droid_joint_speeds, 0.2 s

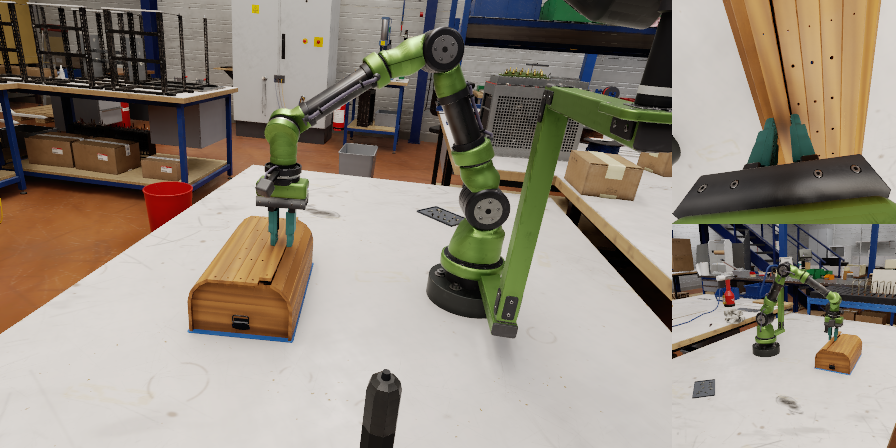R joints -5 20 12 104 -23 66 85, 389 103 129, -1 0 -100, 99 11 -1, 21. Camera 163 890 493, 14 -92 -37, -98 -18 7

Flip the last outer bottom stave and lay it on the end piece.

[-0.01, 0.03, 0.00, 0.00, 0.00, -0.04, 0.02, 0.78]
